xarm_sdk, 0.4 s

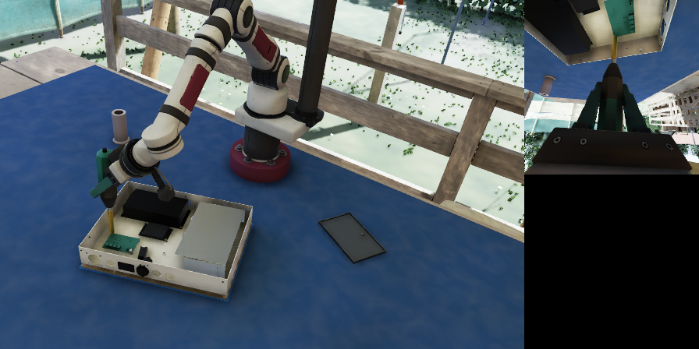R 461 -100 145, 2 -67 -74, 100 2 1, 34. Camera 969 546 768, -71 -39 -58, -54 84 9
arm.set_servo_cartesian([460.7, -99.8, 145.0, 179.5, 42.1, 91.0])
arm.set_gripper_position(359)

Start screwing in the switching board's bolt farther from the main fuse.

arm.set_servo_cartesian([460.2, -99.3, 144.9, 180.0, 41.6, 91.3])
arm.set_gripper_position(0)
